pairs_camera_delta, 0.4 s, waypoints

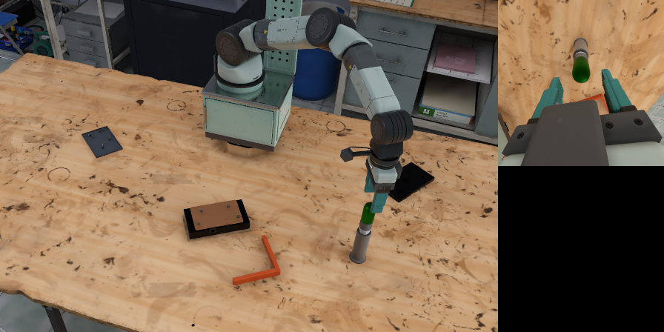R 316 81 1323, -2 75 66, 5 66 -75, 62. Camera 1161, 3 -75 -66

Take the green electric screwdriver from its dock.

position x=-5 y=+64 z=+55
